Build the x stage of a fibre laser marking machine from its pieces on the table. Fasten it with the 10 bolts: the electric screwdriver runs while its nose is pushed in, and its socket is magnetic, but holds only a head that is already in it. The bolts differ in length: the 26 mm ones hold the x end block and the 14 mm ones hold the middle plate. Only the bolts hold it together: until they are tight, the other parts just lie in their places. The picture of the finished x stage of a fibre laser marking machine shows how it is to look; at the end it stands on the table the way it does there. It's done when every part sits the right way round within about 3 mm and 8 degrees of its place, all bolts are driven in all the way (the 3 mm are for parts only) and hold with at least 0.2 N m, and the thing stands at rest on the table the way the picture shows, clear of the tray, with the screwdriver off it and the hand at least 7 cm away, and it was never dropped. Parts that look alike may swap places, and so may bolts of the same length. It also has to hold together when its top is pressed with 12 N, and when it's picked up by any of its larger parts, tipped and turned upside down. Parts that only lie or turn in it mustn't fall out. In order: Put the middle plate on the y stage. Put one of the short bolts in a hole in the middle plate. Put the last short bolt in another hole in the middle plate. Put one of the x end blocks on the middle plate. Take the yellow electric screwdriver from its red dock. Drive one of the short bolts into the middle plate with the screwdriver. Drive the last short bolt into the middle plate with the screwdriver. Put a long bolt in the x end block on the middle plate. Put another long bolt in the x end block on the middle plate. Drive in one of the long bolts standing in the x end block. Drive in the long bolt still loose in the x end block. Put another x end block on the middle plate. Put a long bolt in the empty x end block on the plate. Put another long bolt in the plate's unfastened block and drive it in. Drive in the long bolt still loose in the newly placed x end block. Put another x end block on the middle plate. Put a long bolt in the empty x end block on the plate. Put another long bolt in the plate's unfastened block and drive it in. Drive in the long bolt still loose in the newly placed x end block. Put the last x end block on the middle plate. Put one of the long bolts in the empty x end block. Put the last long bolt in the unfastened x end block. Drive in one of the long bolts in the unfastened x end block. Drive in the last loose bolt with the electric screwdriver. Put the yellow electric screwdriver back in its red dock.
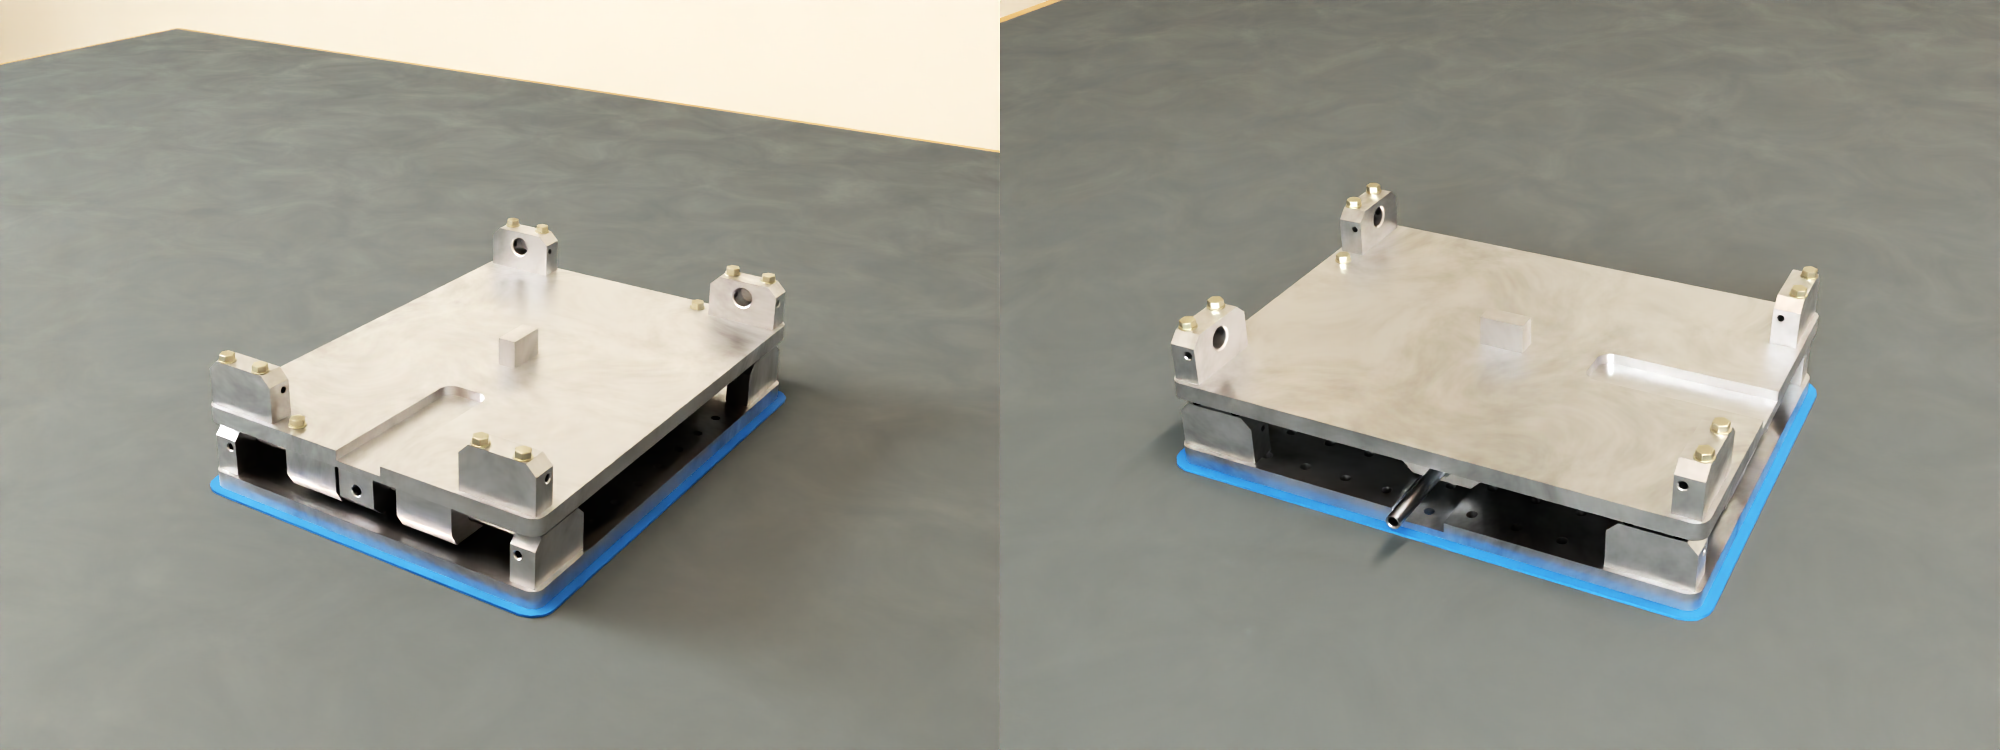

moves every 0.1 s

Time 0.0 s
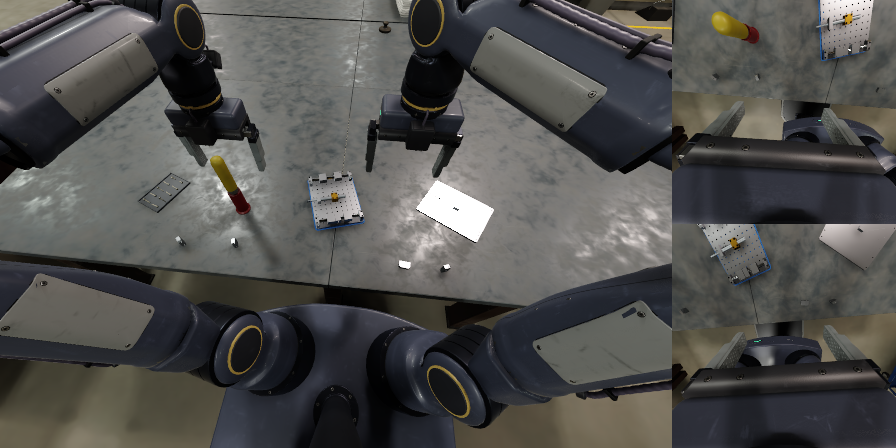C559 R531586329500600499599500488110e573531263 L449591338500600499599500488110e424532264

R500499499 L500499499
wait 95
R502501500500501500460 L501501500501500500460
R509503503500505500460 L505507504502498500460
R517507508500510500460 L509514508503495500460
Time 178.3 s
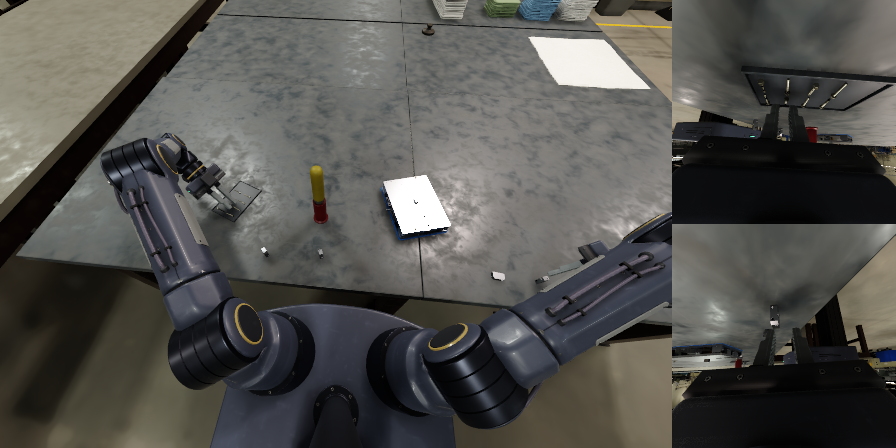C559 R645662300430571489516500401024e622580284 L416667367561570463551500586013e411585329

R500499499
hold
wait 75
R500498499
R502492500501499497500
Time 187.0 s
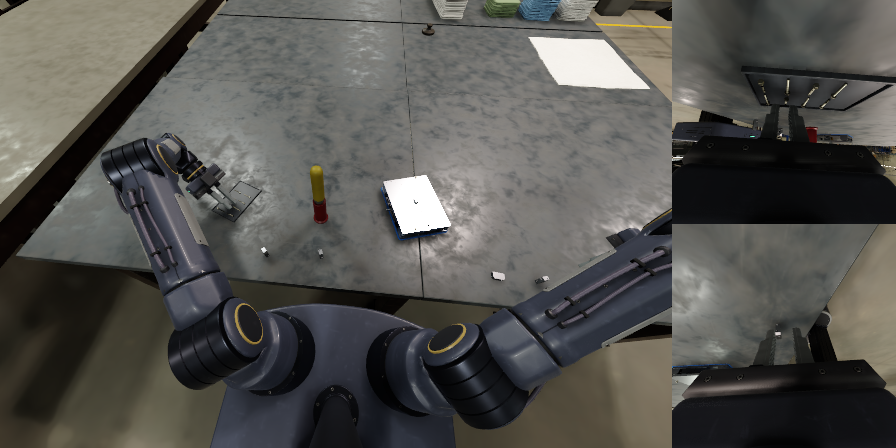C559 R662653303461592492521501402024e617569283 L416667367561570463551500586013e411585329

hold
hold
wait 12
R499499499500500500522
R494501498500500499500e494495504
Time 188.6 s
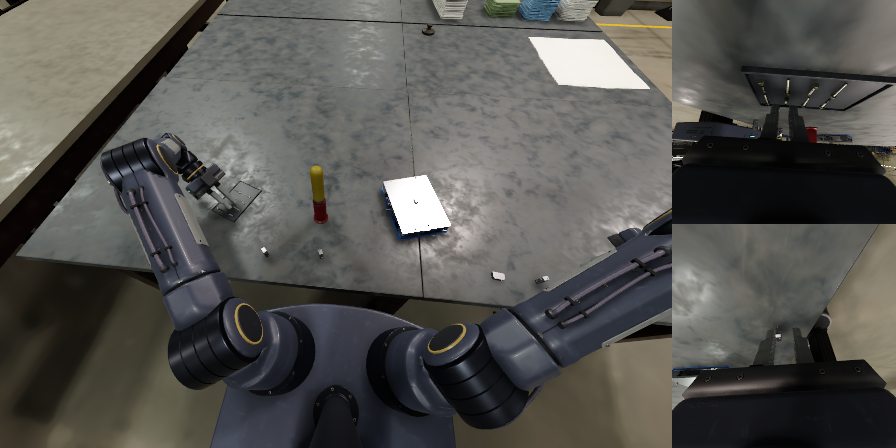C559 R662653303462592493521501402024e616569283 L416667367561570463551500586013e411585329

R487503496500500498500
R476507493501499497500
R466510491501499495500
R467516491501499495500
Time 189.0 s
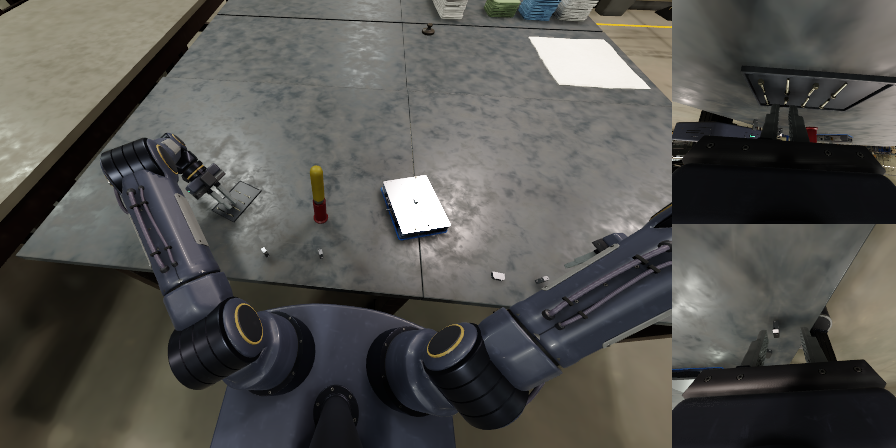C559 R653657301466594493522501402046e610560282 L416667367561570463551500586013e411585329

R478521494501500495500
R488522496501500495500
R495515498501499495500
R499508499501499497500
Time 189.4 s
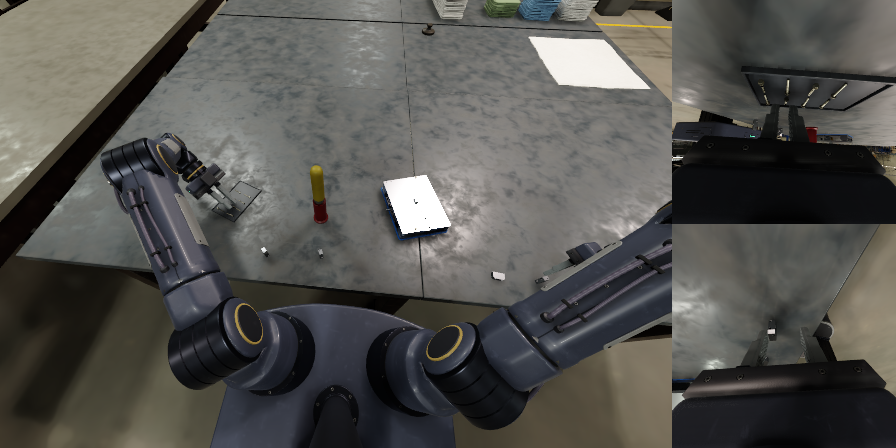C559 R647665299474596494522500403046e607557282 L416667367561570463551500586013e411585329

R500505499
R500503499
hold
hold
hold
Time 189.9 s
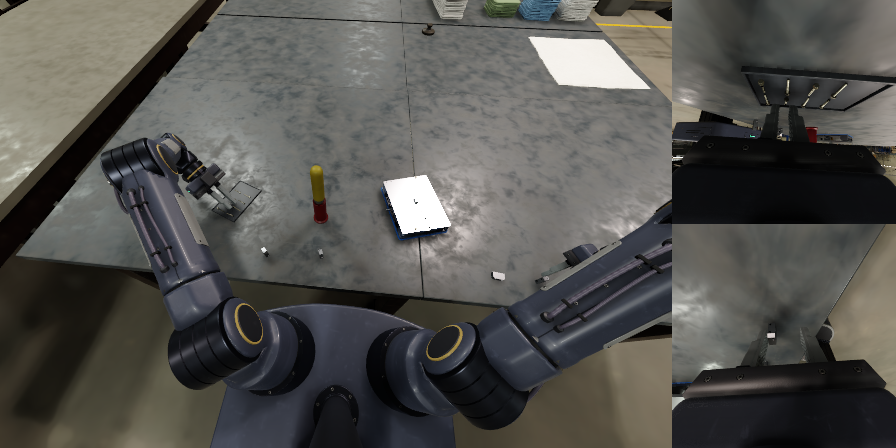C559 R647666299474596494523500403046e607557282 L416667367561570463551500586013e411585329

hold
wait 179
R500498500
R500492499
R499486499499500503500
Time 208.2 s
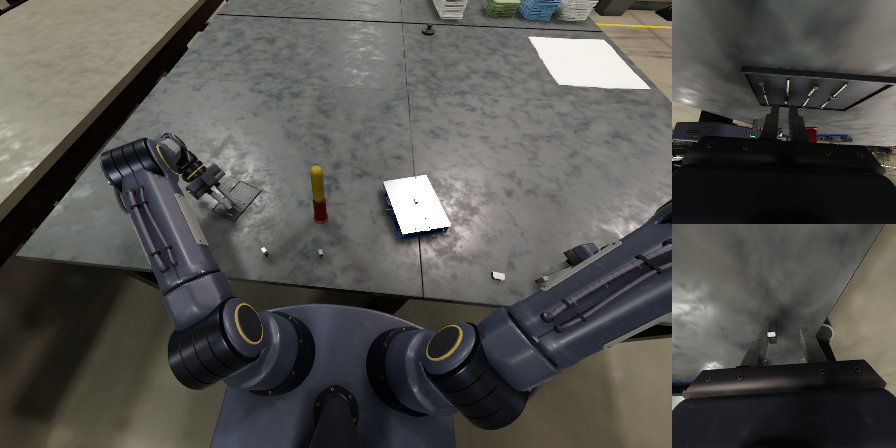C559 R647665299474596494523500403046e607556282 L416667367561570463551500586013e411585329

R499482500498500510500
R499481502496499516478
R497484506496499519500
R495489509495500519500
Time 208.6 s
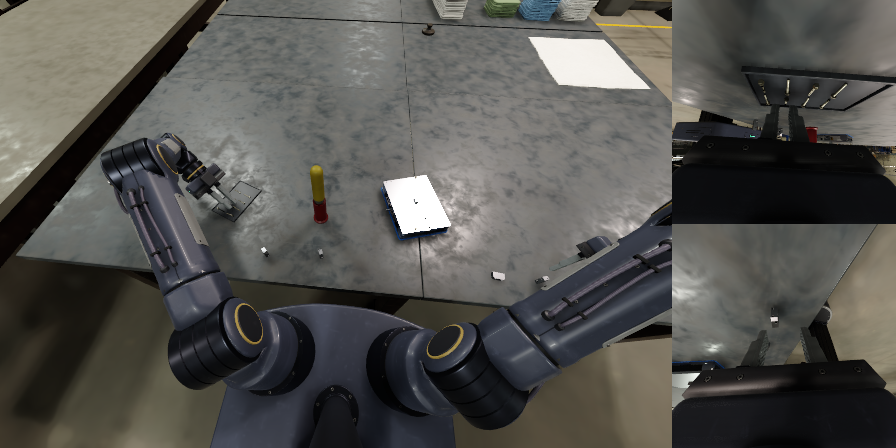C559 R646658301456589490524501403046e611562283 L416667367561570463551500586013e411585329

R495499508495500519500
R496508505496499519500
R498512502496499516500
R499510500497500511500
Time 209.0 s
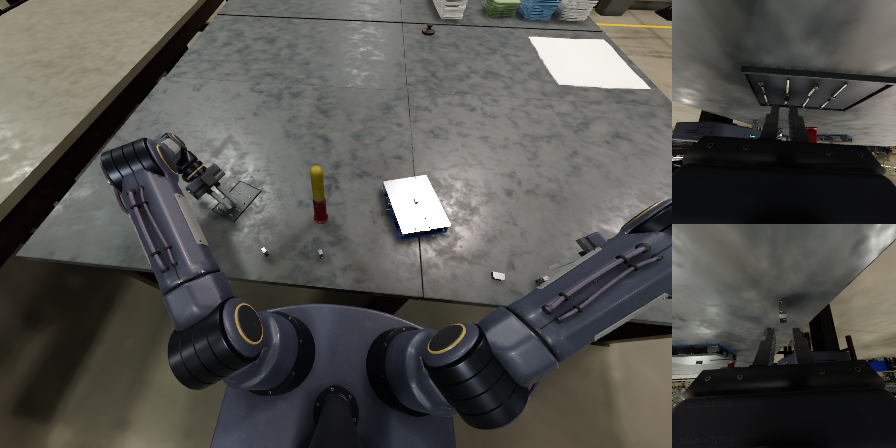C559 R645659303435574484524500403024e619578287 L416667367561570463551500586013e411585329

R499506499499500506500
R500503499500500502500
hold
hold
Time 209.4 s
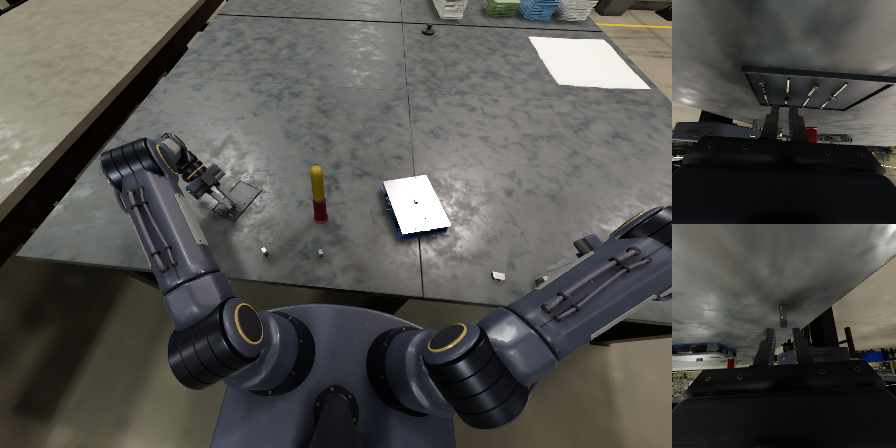C559 R645661303431571483524500403024e621583288 L416667367561570463551500586013e411585329

R499500499
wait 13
R500506499500501500500
R500515499
R500518499500501500500
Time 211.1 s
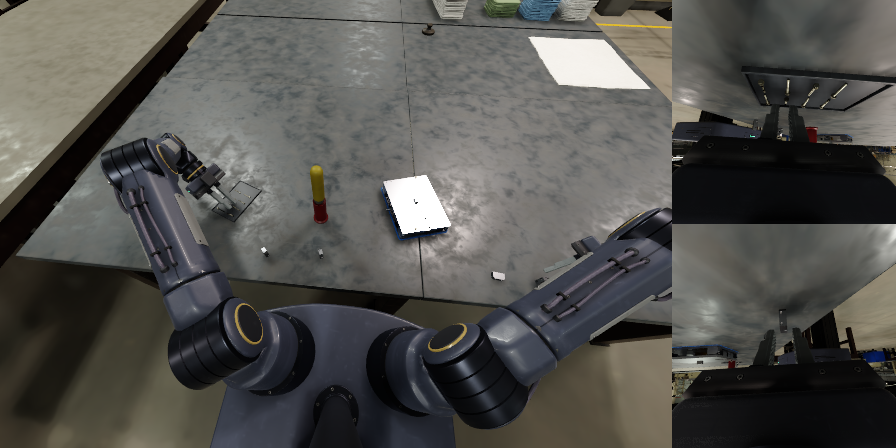C559 R645664303431571484523500403024e622585288 L416667367561570463551500586013e411585329

R500514499
R500508499
R500505499
hold
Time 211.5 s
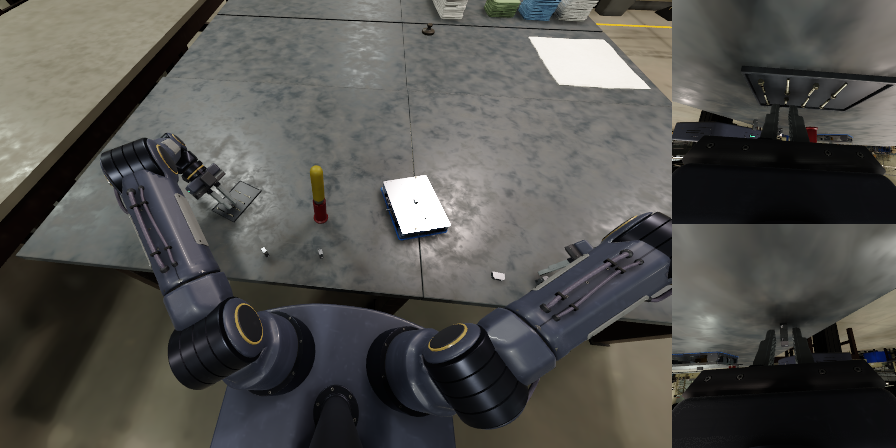C559 R645669303431571484523500403024e623587288 L416667367561570463551500586013e411585329

hold
R499499499500500500476
hold
hold
hold
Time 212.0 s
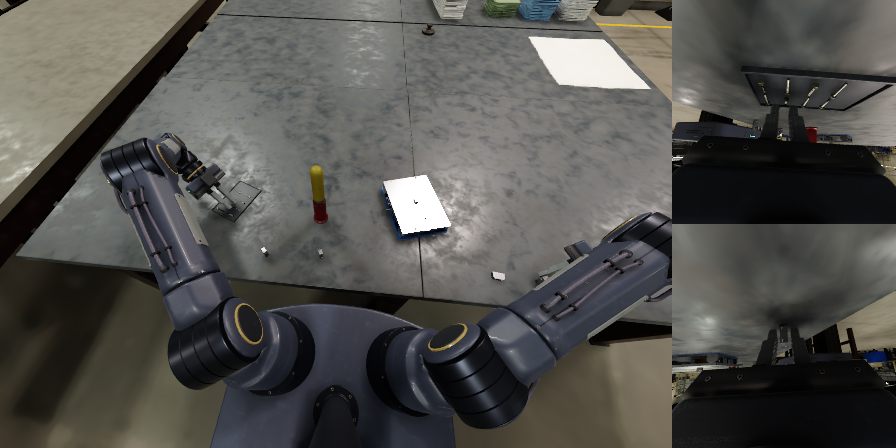C559 R645669303431571484523500403012e623588288 L416667367561570463551500586013e411585329

hold
hold
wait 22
R499492500501500497500
R498483502502501494500
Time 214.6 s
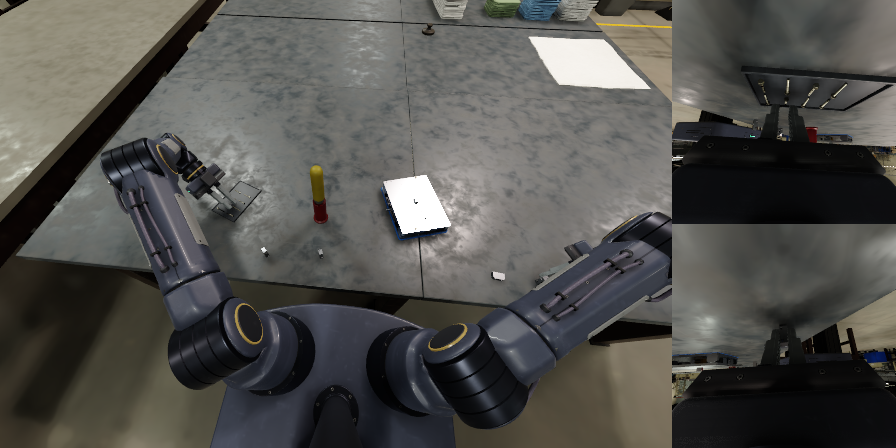C559 R645668303432571484523500403010e622586288 L416667367561570463551500586013e411585329

R489477509503501490500
R478479518503500487500
R469482527503500485500
R464485531503500484500
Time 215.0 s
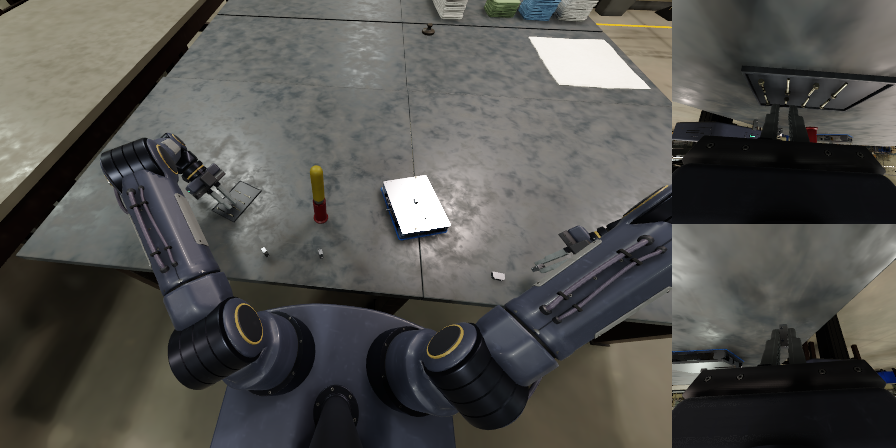C559 R637660311446583488522500402010e611566289 L416667367561570463551500586013e411585329

R461489532504501485500
R457490535504501485500
R457492534504501485500
R458492534504500484500
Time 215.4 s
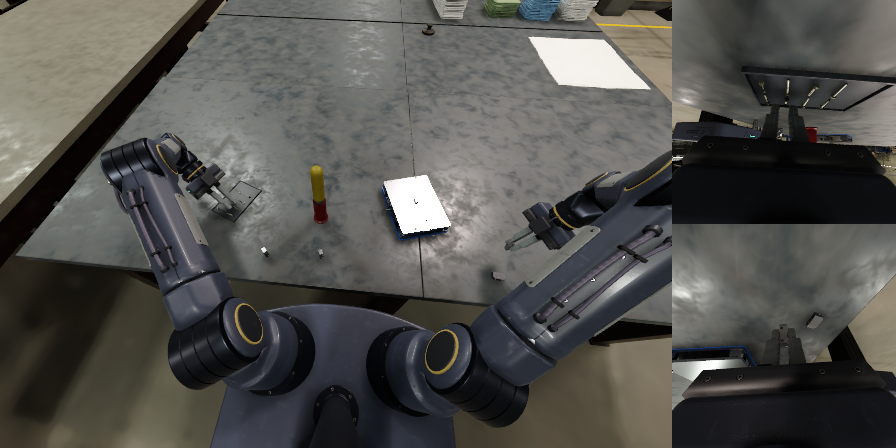C559 R620656325466594493521500402010e596551288 L416667367561570463551500586013e411585329

R458494533504500484500
R458495532503501485500
R459496533503501485500
R459497534504500485500
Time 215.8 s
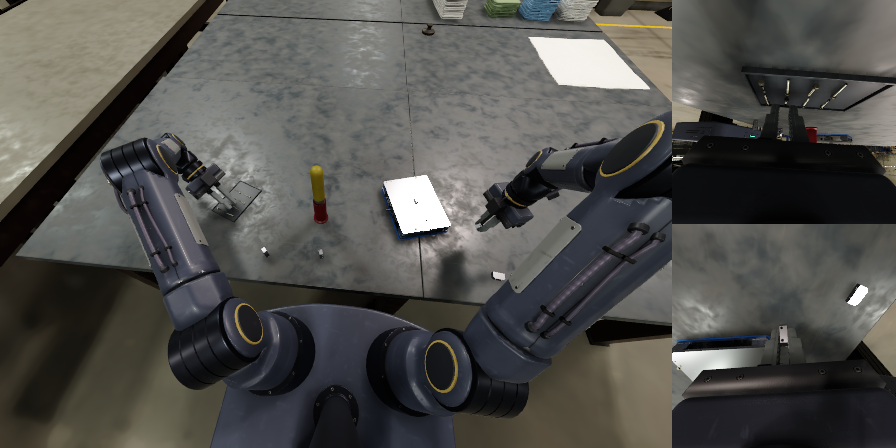C559 R602654339488599497520500402010e581544290 L417667367561570463551500586013e411585329

R459498535504500485500
R461498535504501485500
R460498536504501484500
R458498535503501484500
